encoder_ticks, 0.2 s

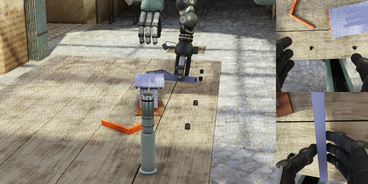R joints 78 52 -122 119 -40 -23 -126, 383 -181 80, 10 23 -97, 3 -97 -23, 9, tips 0 -14 144, 23 13 147, 0 12 147, -23 12 146. L joints 116 31 -119 121 -66 11 -100, 445 138 303, 0 0 -100, -11 -99 0, 103, tips 0 62 146, 23 -59 147, 0 -59 147, -23 -59 147. Torso joints 840. Camera 193 1647 568, 19 -94 -29, -98 -20 -1
2936,2638,665,3402,1596,1788,611,9,0,-14,144,23,13,147,0,12,147,-23,12,146,3367,2403,700,3425,1293,2178,912,103,0,62,146,23,-59,147,0,-59,147,-23,-59,147,840

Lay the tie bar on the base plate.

2887,2735,689,3455,1781,1812,524,0,0,16,125,23,-6,138,0,-6,138,-23,-6,138,3356,2356,709,3405,1301,2181,908,88,0,56,146,23,-48,147,0,-48,147,-23,-48,147,841
